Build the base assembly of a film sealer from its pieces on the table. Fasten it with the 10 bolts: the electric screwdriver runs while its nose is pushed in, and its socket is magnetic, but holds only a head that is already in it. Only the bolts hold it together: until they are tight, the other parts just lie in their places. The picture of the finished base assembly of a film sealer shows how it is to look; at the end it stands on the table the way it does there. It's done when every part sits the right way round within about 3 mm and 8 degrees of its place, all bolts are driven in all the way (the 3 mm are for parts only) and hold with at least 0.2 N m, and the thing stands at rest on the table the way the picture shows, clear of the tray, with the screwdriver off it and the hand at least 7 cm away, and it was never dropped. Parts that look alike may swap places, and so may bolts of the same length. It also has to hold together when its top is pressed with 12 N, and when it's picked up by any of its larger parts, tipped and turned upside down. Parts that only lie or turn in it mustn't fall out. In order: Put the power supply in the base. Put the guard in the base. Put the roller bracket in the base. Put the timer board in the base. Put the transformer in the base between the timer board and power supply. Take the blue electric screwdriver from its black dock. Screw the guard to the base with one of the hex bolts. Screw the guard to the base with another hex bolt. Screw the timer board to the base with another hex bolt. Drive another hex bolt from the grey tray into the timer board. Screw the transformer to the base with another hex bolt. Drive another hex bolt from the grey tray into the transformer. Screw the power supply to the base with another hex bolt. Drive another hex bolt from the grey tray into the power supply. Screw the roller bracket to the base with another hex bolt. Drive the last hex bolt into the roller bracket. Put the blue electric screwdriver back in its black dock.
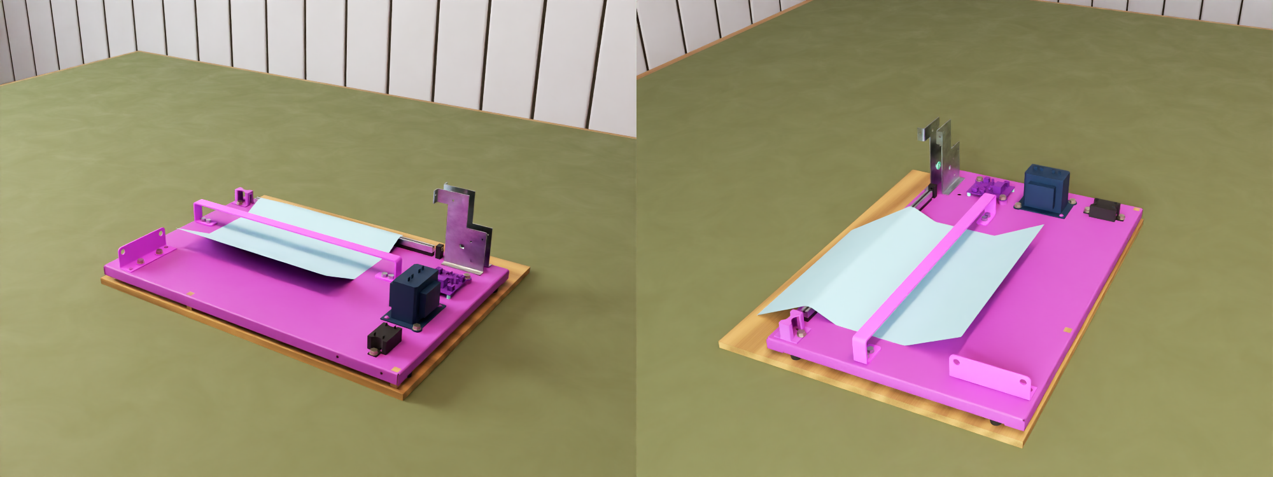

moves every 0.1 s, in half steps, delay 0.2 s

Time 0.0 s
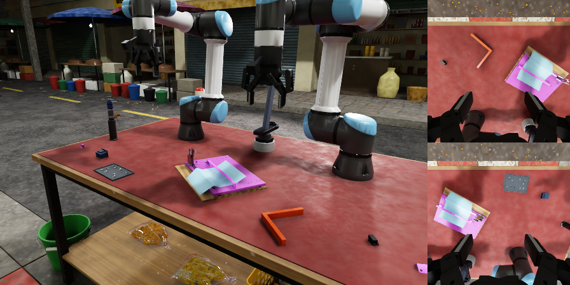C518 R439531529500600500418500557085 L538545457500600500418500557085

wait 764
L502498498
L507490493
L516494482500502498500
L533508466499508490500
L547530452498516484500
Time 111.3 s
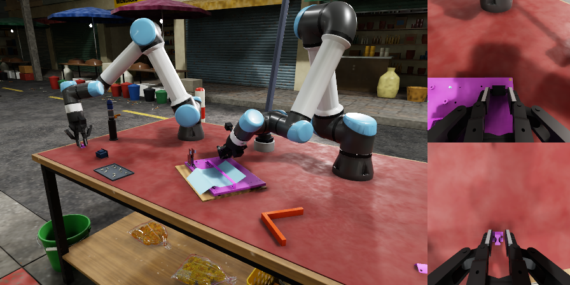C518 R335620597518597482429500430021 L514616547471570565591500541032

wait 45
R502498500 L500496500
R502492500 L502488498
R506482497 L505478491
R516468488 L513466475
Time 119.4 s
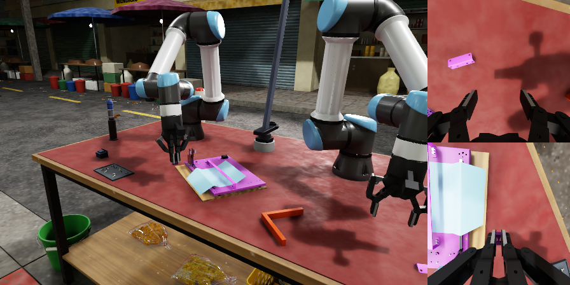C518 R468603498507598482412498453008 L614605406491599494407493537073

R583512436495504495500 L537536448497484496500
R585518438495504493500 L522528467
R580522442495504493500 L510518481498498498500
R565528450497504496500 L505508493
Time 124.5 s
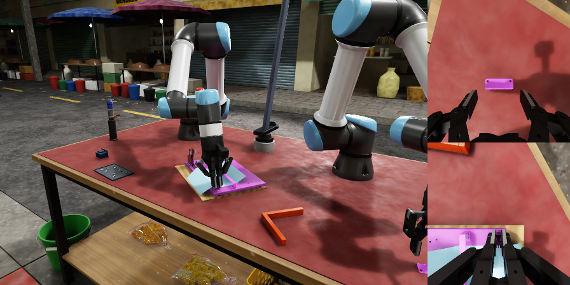C518 R504613471512597477409501459008 L626615389499600492401500514073

R498510500
R498508500
R500506500
hold
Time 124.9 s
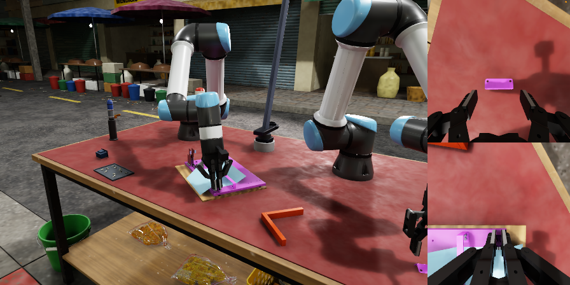C518 R504615472512597477409501459008 L626615389499600492401500514073

R502504500
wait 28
R500504500500500500514
R500504500500500500508
hold
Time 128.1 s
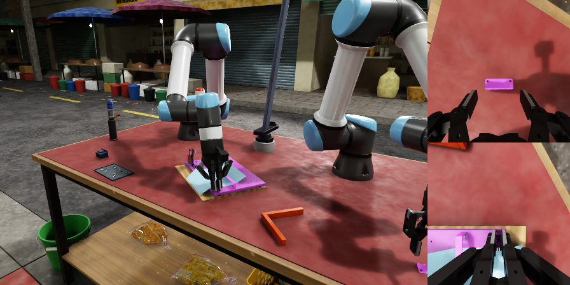C518 R504615472511597477409501459008 L626615389499600492401500514073

hold
hold
hold
hold
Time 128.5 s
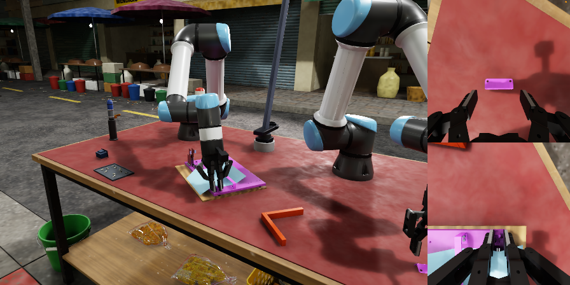C518 R504616472511597477409501459017 L626615389499600492401500514073

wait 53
L500506502
L500512502
L498518500
L498522500
L498524500
L500522498
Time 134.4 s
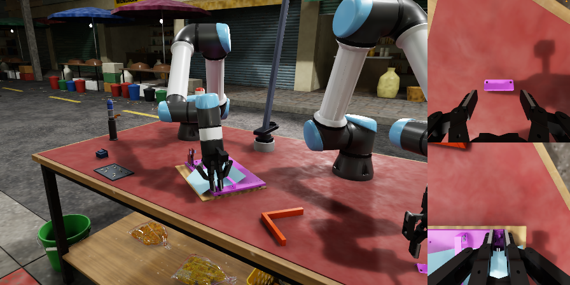C518 R504616472511597477409501459017 L626617389499600492401500514073

L500516498
L500510500
L500506500
L502504500
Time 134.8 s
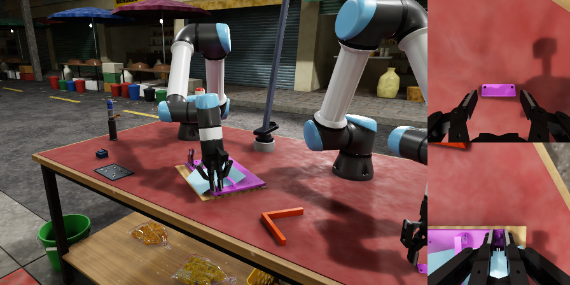C518 R504616472511597477409501459017 L626621389499600492401500514073

hold
L500500502
hold
L498500500500500500460
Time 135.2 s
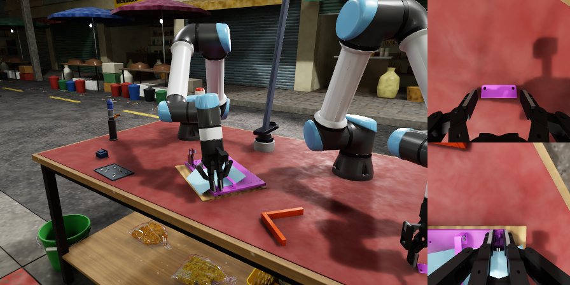C518 R504616472511597477409501459017 L626622389499600492401500514073

L500500500500500500460
L500500500500500500460
L500500500500500500490
L500500500500500500490
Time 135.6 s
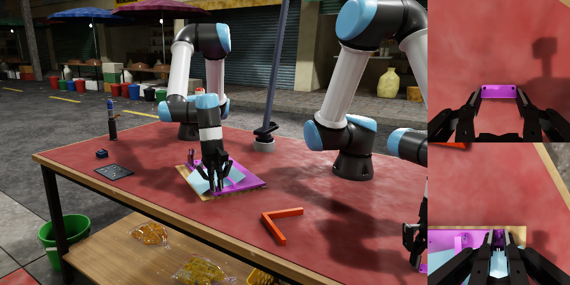C518 R504616472511597477409501459017 L626622389499600492401500514058

L500500500500500500490
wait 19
R500496500 L500498500
R500488502 L500492500
R500472502 L500482500
R499454504 L498470504
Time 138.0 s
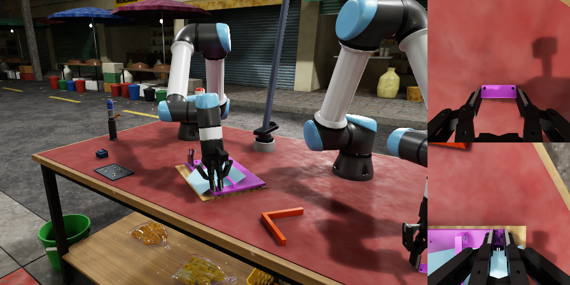C518 R504615472511597477409501459017 L626622389499600492401500514058

R506440501505504493500 L495458511506506503500
R521436495513512479500 L489450523513518510500
R534438486520518470500 L484452534520530519500
R545442478525522465500 L477454541523536525500
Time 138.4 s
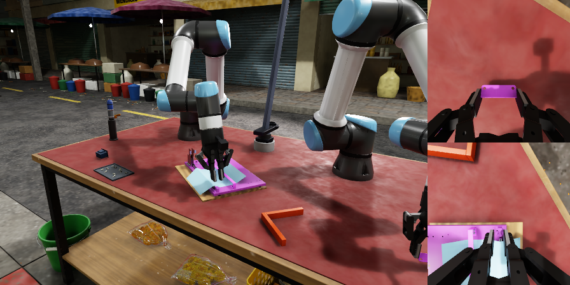C518 R505605472515597479408506461017 L625615391497600495402498518058

R554448471529524463493 L470458547524540529500
R561454465533526462500 L468462546522540531500
R567460462535526462500 L466466548522536533500
R571464463537526464500 L465470550519534537500
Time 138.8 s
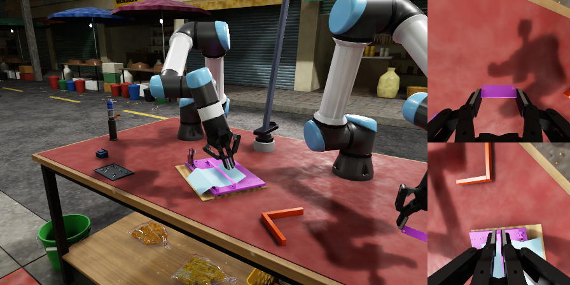C518 R516592467536593492408534481009 L619605400480597513413476542058

R573466463539528467500 L465472550517532539500
R573470463539528467500 L463476552515528540500
R573476465541528467500 L463476554513526542500
R573480467542526469500 L465478554511524542500
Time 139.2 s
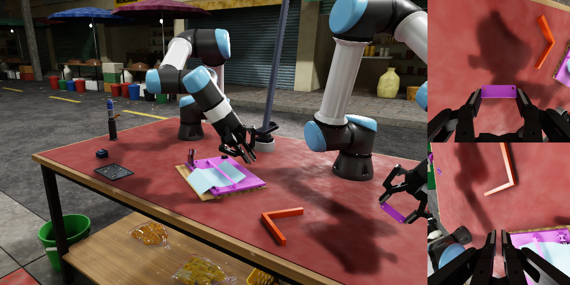C518 R531584459558581506419557512009 L612598411461587532435450557058

R577484470544526469500 L463480554509522543500
R582490470546526472500 L459484555506518545500
R580498474544524473500 L459486553504514545500
R571506481539520477500 L459484549502510545500
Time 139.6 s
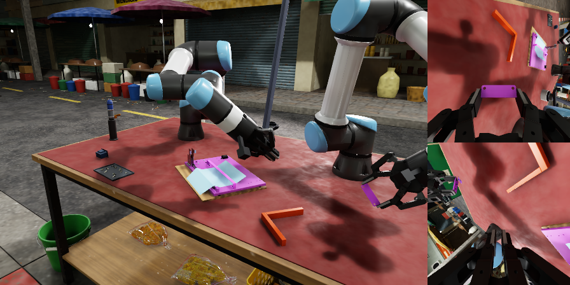C518 R548580452576563516438563547009 L603594423443569545464431562058

R556510489528516483500 L459484551500506544500
R537510497513508492500 L457486551499504542500
R520504499 L457488549497502542500
L456490547497498542500
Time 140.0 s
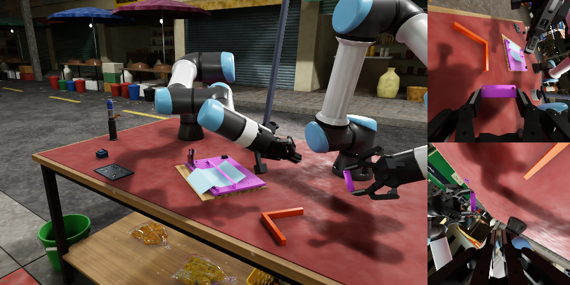C518 R562581449586548519453556569009 L594590434427548549492424564058

L456490545495494540500
R500502500 L454492544493492537500
L452494540494492531500
L455498533495492524500
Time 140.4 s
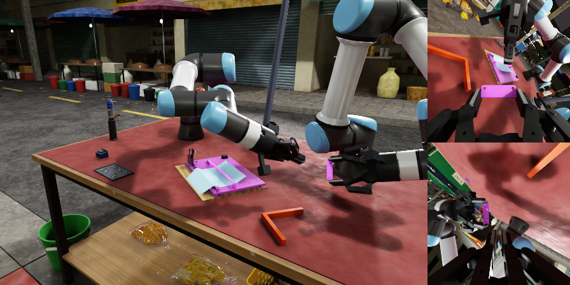C518 R563581449586547519454556569009 L584588444415526546514427567058

L463500523496494514500
L476500515
L489500509
L496500503
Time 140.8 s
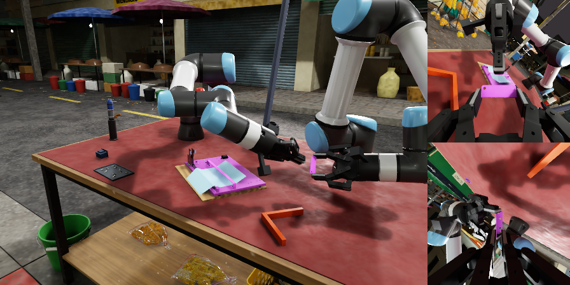C518 R564581449586547519454556569009 L575587451410515541521432570058

hold
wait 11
R502500500
R506502503
R511504505500500498500
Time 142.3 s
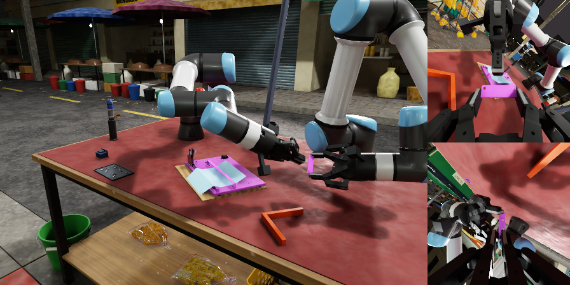C518 R564581449586547519454556569009 L574587451410515541521432570058

R515506506
R520510505500502500500
R522512505500502500500
R520512505500502498500
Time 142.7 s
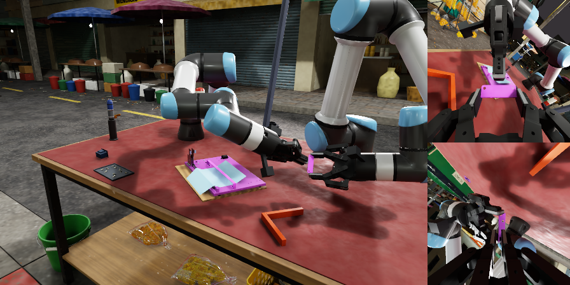C518 R566583450587546519455556569009 L575587451410515541521432570058

R516510504
R512506504 L500500500500500502500
R508504503
hold
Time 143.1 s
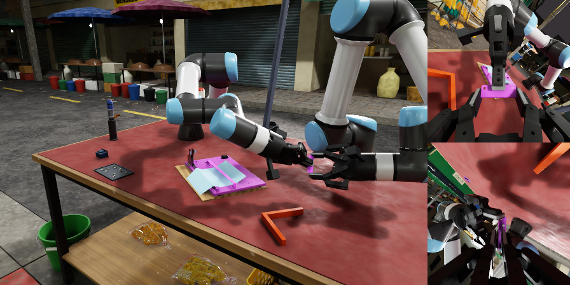C518 R570585450587546518456556570009 L575587451410515541521432570058

R502500500
R502500500500500500491
hold
hold
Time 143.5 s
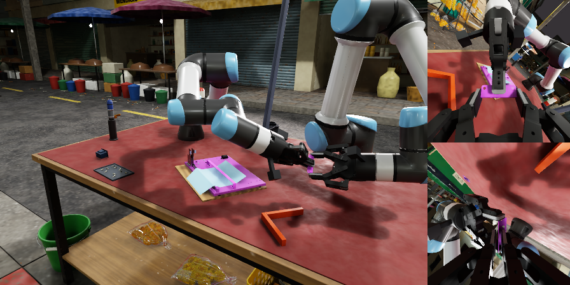C518 R571585451587546518456556570008 L575587451410514541521432571058

hold
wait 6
L500500500500500500514
L500500500500500500509
hold
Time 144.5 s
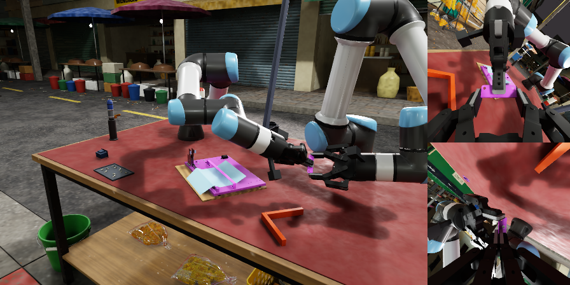C518 R571585451587546518456556570000 L575587451410514541521432570058

hold
hold
hold
hold
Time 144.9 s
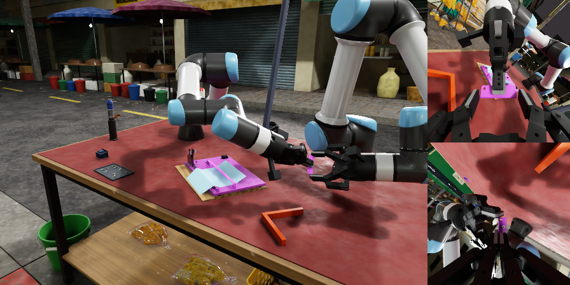C518 R571585451587546518456556570000 L575587451410514541521432570067

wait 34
R496498499 L504498499
R490494499 L511498493
R480486497500500502500 L526494487
R468476498 L540490483
R452474510504500515500 L551486478500500498500
